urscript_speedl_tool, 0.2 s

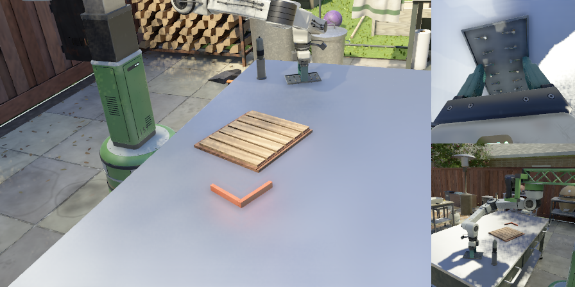R 307 776 1880, 0 100 0, 1 0 -100, 73. Base. Camera 1559, -5 50 87, 99 10 0

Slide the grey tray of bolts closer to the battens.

speedl(in_tool([-0.036, 0.066, 0.001, 0.00, 0.00, -0.34]), a=5)
rq_move(37)
set_base([0.000, 0.000, 0.00])
